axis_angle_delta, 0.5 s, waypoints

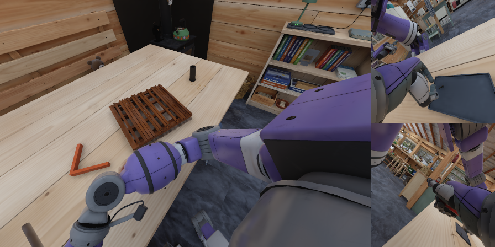R 174 202 89, -34 48 -81, -55 60 58, 0, tips 66 95 80, 21 33 66, 5 32 67, -11 32 65. L 316 516 31, -6 -4 -100, 74 67 -7, 0, tips 18 -36 106, 18 -58 107, 6 -44 74, -10 -40 66. Base. Head -38 52. Camera 162 -46 486, 48 -38 -79, -61 -79 0

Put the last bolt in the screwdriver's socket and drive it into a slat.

right position: 0.0 0.0 0.1; rotation: -0.20 -0.98 0.01 0.3; thumb: -0.2 0.2 0.0; index: 0.0 0.1 -0.3; middle: 0.0 0.3 -0.8; ring: 0.0 0.4 -0.7
left position: -0.4 0.4 -2.9; rotation: 0.91 0.00 0.42 0.1; gripper: 0.1; thumb: 0.0 0.1 0.0; index: 0.0 0.0 0.0; middle: 0.0 0.0 -0.1; ring: 0.0 0.0 0.0
base: 0.0 0.0 0.0
head: 0.2 0.0
